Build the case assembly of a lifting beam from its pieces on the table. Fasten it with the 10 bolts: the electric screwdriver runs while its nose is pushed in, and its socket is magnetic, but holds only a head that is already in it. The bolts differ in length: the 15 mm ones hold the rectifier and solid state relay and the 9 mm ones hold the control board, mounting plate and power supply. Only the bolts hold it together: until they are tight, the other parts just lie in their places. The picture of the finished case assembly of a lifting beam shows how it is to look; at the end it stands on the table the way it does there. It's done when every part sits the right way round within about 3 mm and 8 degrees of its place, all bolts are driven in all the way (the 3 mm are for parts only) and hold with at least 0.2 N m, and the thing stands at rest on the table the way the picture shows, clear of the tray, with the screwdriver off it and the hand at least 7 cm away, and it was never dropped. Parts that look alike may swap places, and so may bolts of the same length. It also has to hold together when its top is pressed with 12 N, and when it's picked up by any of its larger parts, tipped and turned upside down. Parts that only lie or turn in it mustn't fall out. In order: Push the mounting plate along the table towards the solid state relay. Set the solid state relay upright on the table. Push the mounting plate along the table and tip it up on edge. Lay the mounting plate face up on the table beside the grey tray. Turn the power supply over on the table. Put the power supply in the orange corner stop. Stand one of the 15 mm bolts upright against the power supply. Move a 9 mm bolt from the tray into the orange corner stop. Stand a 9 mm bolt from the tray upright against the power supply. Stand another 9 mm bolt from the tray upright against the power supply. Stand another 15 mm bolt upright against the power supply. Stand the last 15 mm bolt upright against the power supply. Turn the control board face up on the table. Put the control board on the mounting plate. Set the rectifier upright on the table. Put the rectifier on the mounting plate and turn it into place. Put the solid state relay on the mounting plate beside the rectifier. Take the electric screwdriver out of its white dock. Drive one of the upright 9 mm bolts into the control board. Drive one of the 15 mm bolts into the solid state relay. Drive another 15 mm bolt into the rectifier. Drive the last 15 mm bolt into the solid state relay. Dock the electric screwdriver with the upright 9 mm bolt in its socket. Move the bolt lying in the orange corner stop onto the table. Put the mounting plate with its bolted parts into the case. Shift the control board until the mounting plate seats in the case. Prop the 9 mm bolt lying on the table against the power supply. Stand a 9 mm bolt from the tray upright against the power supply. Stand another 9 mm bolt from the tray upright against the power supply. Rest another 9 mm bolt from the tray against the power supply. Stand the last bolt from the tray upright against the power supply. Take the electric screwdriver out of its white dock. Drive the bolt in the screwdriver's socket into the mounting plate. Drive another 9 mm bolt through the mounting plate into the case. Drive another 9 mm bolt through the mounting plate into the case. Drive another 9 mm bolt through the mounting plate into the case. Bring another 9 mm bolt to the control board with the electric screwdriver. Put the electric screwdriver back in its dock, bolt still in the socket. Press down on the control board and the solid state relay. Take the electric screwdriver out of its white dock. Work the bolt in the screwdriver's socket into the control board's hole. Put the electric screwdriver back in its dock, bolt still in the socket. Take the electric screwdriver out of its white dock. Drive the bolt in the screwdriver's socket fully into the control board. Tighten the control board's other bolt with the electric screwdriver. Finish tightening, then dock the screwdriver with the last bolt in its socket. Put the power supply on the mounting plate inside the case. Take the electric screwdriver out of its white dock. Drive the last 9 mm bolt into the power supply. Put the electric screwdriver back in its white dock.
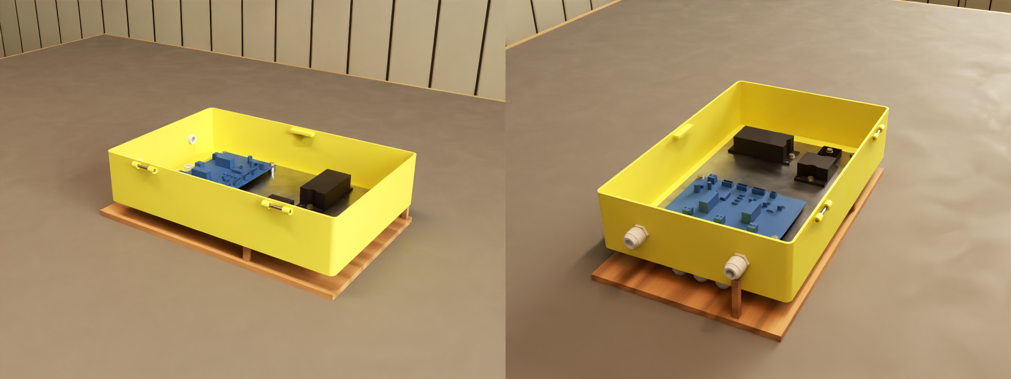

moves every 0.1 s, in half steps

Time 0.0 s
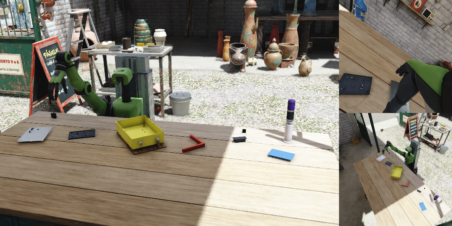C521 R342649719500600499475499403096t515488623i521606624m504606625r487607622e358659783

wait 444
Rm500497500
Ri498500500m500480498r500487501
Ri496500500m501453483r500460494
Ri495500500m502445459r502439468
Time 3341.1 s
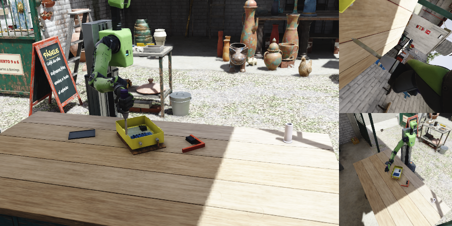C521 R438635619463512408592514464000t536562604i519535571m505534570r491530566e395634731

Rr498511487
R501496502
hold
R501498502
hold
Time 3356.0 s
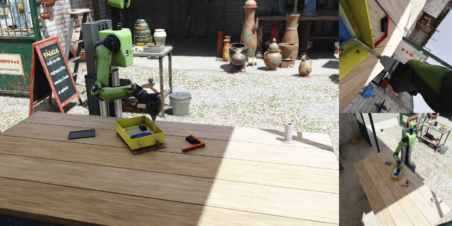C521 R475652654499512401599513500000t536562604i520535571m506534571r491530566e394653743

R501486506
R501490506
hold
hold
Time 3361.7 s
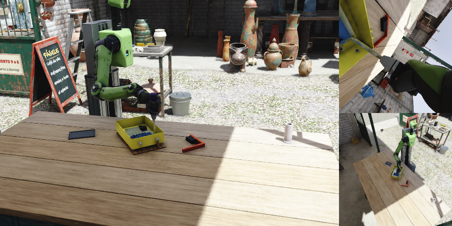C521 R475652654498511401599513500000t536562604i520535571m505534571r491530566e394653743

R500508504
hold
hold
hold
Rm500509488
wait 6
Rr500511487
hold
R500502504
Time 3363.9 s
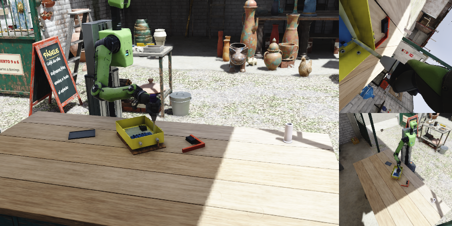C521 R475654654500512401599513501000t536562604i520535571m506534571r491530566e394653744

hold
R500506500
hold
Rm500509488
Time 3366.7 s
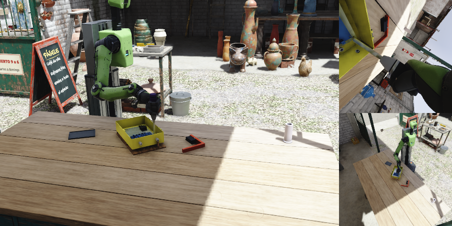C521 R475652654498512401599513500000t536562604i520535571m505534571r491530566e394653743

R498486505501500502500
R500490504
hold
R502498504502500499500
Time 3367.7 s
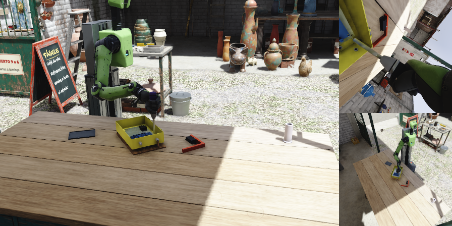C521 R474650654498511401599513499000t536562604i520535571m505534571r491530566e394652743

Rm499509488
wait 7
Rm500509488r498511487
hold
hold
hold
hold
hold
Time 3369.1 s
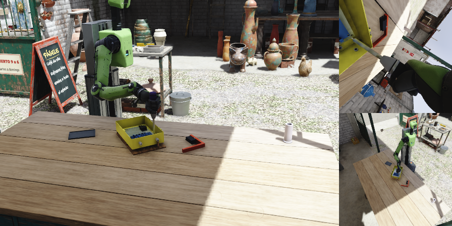C521 R474650654498511401599513499000t536562604i520535571m505534571r491530566e394652743

hold
Rr499511487
hold
hold
hold
Rm501509488
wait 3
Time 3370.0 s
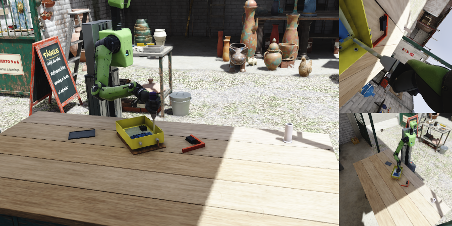C521 R474650654498511401599513499000t536562604i520535571m506534571r491530566e394652743

hold
hold
Rm500509488r500511487
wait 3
Rm499509488
Rr499511487
hold
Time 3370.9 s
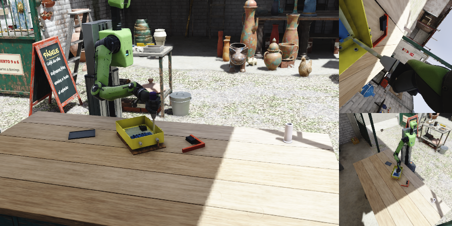C521 R474650654498511401599513499000t536562604i520535571m505534571r491530566e394652743

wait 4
Rr498511487
hold
hold
Rm500509488
hold
hold
hold
R500504504
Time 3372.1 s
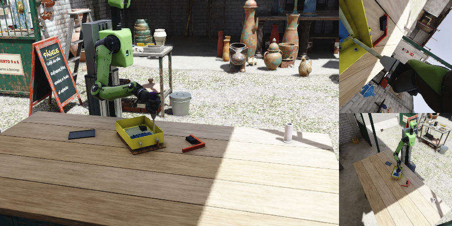C521 R474650654498511401599513499000t536562604i520535571m505534571r491530566e394652743

R501506506r499511488
R501506506502498499500m501509488
R503504505
R502506504
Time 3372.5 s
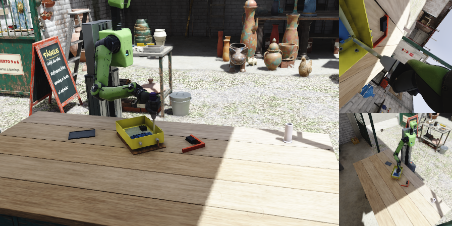C521 R475651654498511401599513500000t536562604i520535571m506534571r491530566e394652743

R502508504
R500508504
R501508506503498501500
Rm500509487
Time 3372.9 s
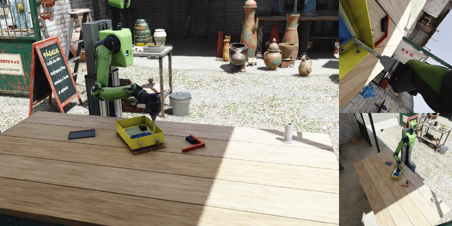C521 R475653654499512401599513500000t536562604i520535571m506534571r491530566e394653743

Rr500511487
hold
hold
Rr499511487
hold
Rm499509488
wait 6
R499500503
Rr498511487
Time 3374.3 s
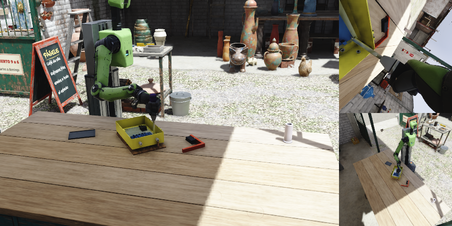C521 R475653654499512401599513500000t536562604i520535571m505534571r491530566e394653744

hold
Rm500509487
hold
hold
Rr499511487
hold
hold
hold
Rm501509488
hold
hold
R501500506
hold
hold
hold
Rm500509487r500511487
hold
hold
hold
Rm499509488r499511487
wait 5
R503502505
R502504504
R502504504r498511487
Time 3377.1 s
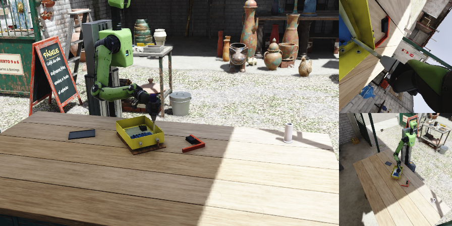C521 R475653654499512401599513501000t536562604i520535571m505534571r491530566e394653744

hold
R501504506m500509488
hold
R500506504
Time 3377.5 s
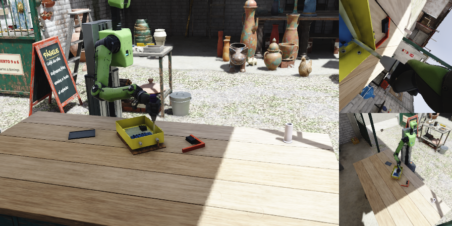C521 R475654654499512401599513501000t536562604i520535571m505534571r491530566e394653744

R501504502500498500500
hold
R500502504r499511487
hold
hold
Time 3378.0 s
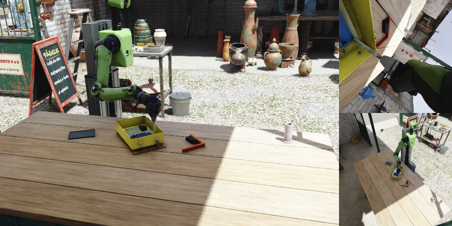C521 R475655654500511401599513501000t536562603i520535571m506534571r491530566e393653744

hold
Rm501509488
hold
Rr500511487
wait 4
Rm500509487
hold
Rr499511486
Rm499509488
hold
hold
hold
R500502500r498511487
R502506499
R501508497
R498508496
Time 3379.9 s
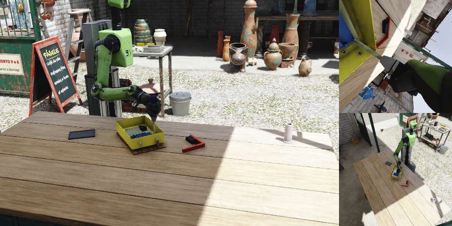C521 R475655654500512401599513501000t536562604i520535571m505534571r491530566e394653744

R497506495r499511487
R497506495m501509488
hold
hold
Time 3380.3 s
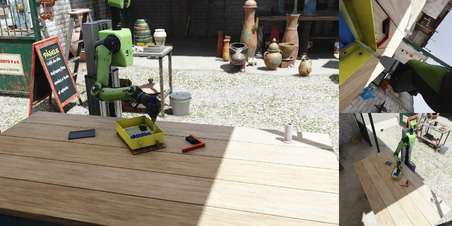C521 R475656654500512401599513501000t536562604i520535571m506534571r491530566e394654744

hold
R499506494r500511487
hold
R501506493
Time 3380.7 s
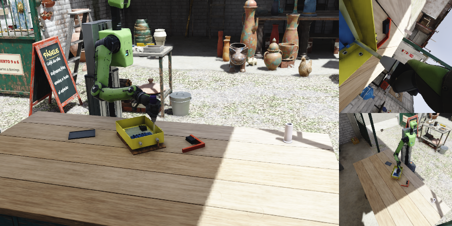C521 R475656654500512401599513502000t536562604i520535571m506534571r491530566e394654744

hold
hold
R498506492
Rm500509488
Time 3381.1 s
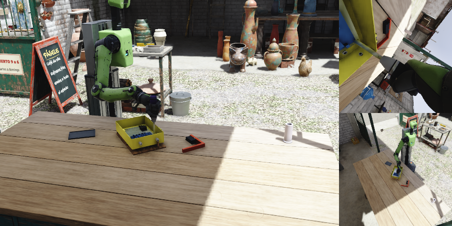C521 R475656654500512401599513502000t536562604i520535571m506534571r491530566e394654744

hold
Rr499511488
hold
hold
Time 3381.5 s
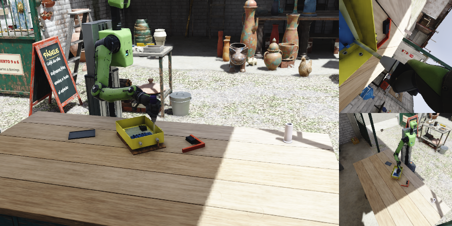C521 R475656654500512401599513502000t536562604i520535571m505534571r491530566e394654744

R498508490
hold
hold
hold
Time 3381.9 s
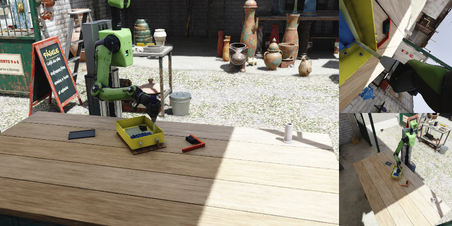C521 R475656654500512401599513502000t536562604i520535571m505534571r491530566e394654744

hold
hold
hold
hold
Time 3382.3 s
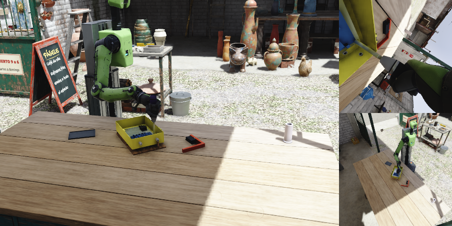C521 R475656654500512401599513502000t536562604i520535571m505534571r491530566e394654744

hold
hold
hold
hold
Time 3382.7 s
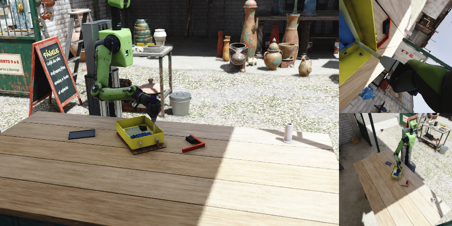C521 R475656654500512401599513502000t536562604i520535571m505534571r491530566e394654744

hold
hold
hold
hold
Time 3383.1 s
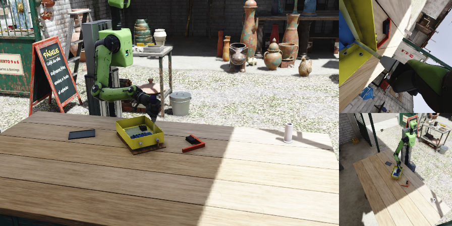C521 R475656654500512401599513502000t536562604i520535571m505534571r491530566e394654744

hold
hold
hold
hold
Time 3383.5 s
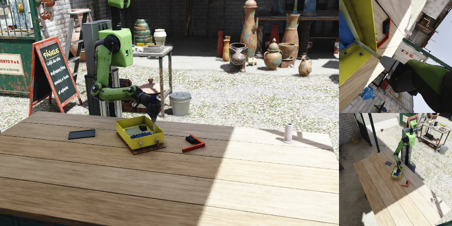C521 R475656654500512401599513502000t536562604i520535571m505534571r491530566e394654744

R498508492
hold
R499510489
R499510489500500500500
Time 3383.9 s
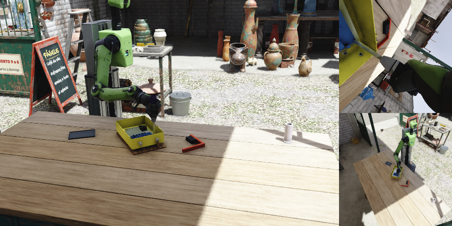C521 R475656654500512401599513502000t536562604i520535571m505534571r491530566e394654744

hold
hold
hold
hold
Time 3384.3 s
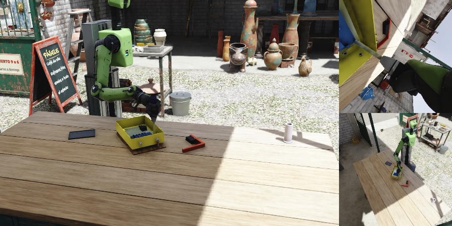C521 R475656655501512401599513502000t536562604i520535571m505534571r491530566e394654744

hold
hold
hold
R499506489500500500500
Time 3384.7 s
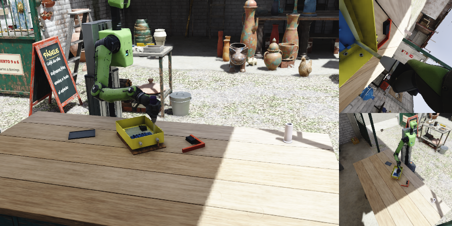C521 R475656654501512401599513502000t536562604i520535571m505534571r491530566e394654745

hold
hold
hold
R498508490
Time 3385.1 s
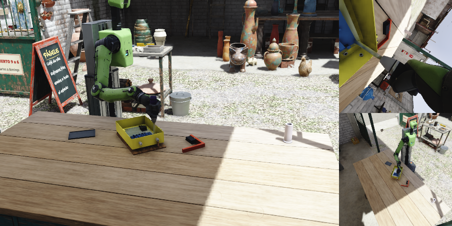C521 R475656654501512401599513502000t536562604i520535571m505534571r491530566e394654745

hold
R498508492
hold
R499508489
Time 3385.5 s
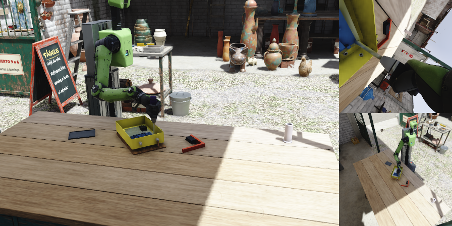C521 R475657654501512401599513502000t536562604i520535571m505534571r491530566e394654744

hold
hold
hold
hold
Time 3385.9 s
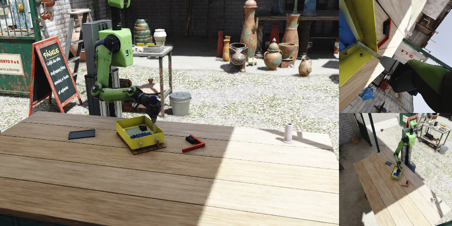C521 R475657654501512401599513502000t536562604i520535571m505534571r491530566e394654745

hold
hold
hold
hold
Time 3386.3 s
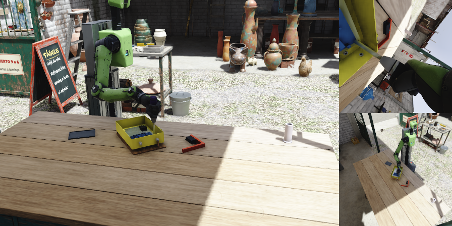C521 R475657654501512401599513502000t536562604i520535571m505534571r491530566e394654745

hold
R498504490i502510485
R499500494
R499498498
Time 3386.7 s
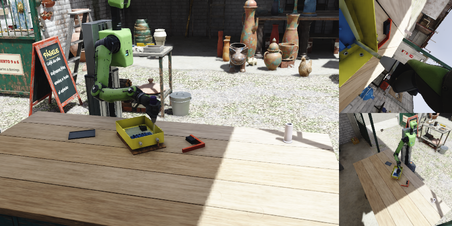C521 R475656654501512401599513502000t536562604i520535571m505534571r491530566e394654745

R499498498
hold
hold
hold
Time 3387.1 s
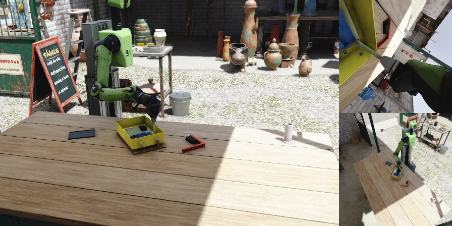C521 R475656654501512401599513502000t536562604i520535571m505534571r491530566e393654744

hold
hold
Rr500511487
hold
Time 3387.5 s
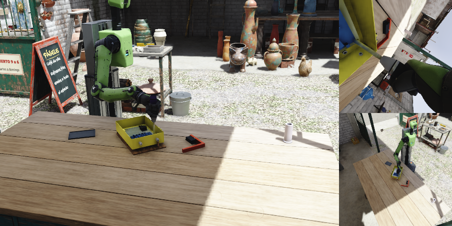C521 R475656654501512401599513502000t536562604i520535571m505534571r491530566e393654744

Rm501509487
hold
Rr499511487
hold
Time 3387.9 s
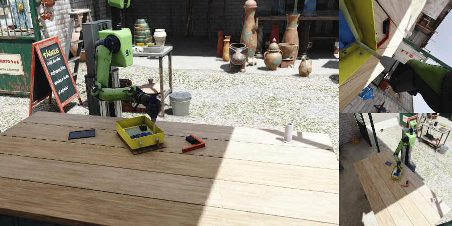C521 R475656654500511401599513502000t536562603i520535571m506534571r491530566e393654744

hold
hold
hold
hold
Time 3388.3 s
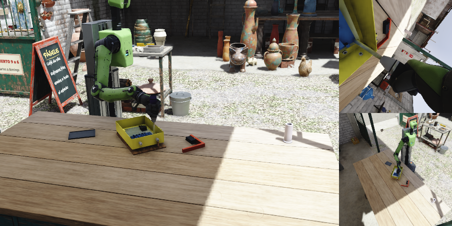C521 R475656654500512401599513502000t536562603i520535571m506534571r491530566e393654744

hold
hold
R499506498
R499508494
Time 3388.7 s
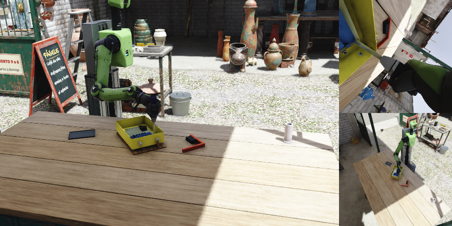C521 R475656654501511401599513502000t536562603i520535571m506534571r491530566e393654744

R499510494m500509487
R500512496
R498512496
R499510494
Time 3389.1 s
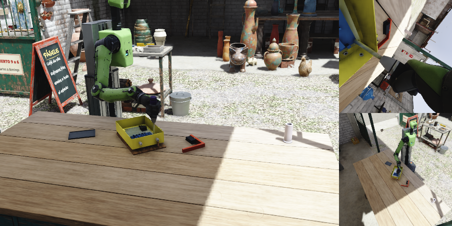C521 R475657654501512401599513502000t536562604i520535571m505534571r491530566e394654745

hold
R498510490
hold
hold
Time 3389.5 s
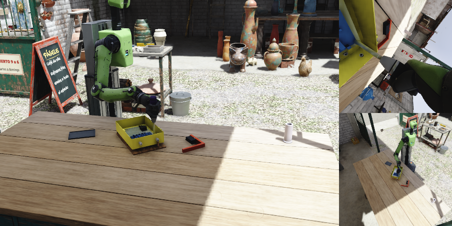C521 R475657655501512401599513502000t536562603i520535571m505534571r491530566e394654745

Rr499511487
hold
hold
hold
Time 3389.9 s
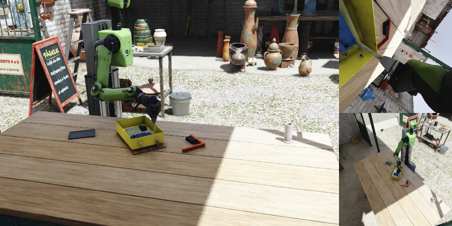C521 R475657655501512401599513502000t536562603i520535571m505534571r491530566e394654745

hold
hold
hold
hold
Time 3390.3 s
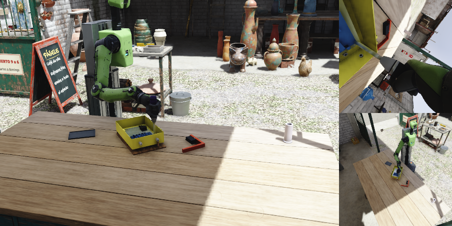C521 R475657655501512401599513502000t536562604i520535571m505534571r491530566e394654745

hold
hold
hold
hold
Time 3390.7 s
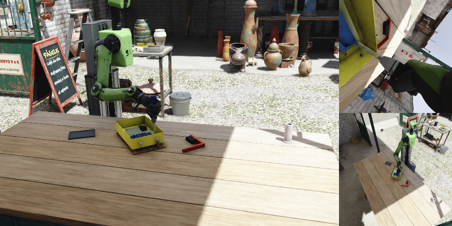C521 R475657654501512401599513502000t536562604i520535571m505534571r491530566e394654745

R498506492
R499502494
R498496492
R497498495
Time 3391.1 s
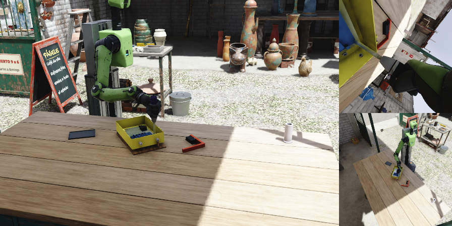C521 R475656654501512401599513502000t536562604i520535571m505534571r491530566e394654745

R498498496
R499500498
hold
hold
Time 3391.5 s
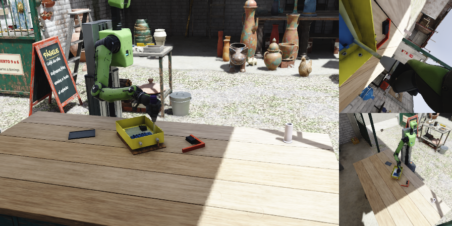C521 R475656655500512401599513502000t536562604i520535571m505534571r491530566e394654744

hold
hold
hold
hold
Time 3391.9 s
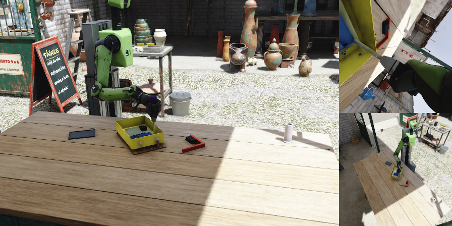C521 R475656654500512401599513502000t536562604i520535571m505534571r491530566e394654744

hold
hold
hold
hold
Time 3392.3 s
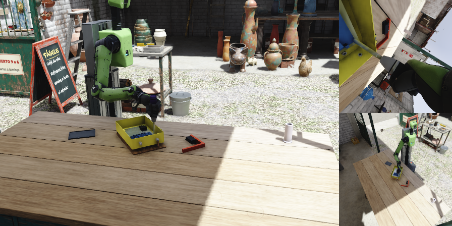C521 R475656654500512401599513502000t536562604i520535571m505534571r491530566e393654744

hold
hold
hold
hold
